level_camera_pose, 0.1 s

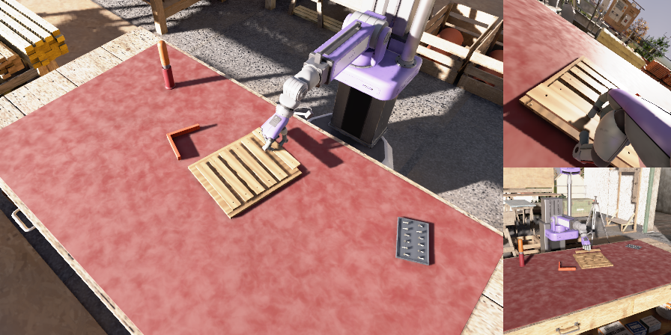R 85 1056 952, 10 99 -5, -80 5 -60, 9, tips 17 26 105, 18 68 105, 7 33 71, -8 29 65, -17 31 57. Base. Camera 1092, 0 77 63, 100 0 0
R521764488510599495420505440009t500500500i500500500m500500500r500500500l500500500 B500500500

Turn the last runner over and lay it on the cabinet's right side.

R521765488509599495421505439000t500505498i501494497r500500498l501500501
